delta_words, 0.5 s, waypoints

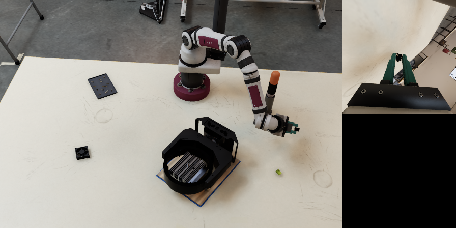R 491 1208 1039, 68 62 40, 24 -69 68, 17. Camera 1267, 0 73 68, 100 0 0

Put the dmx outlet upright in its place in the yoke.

R left 2 up 3 away 6 tipaway 22 cw 24 tipleft 5 close 7
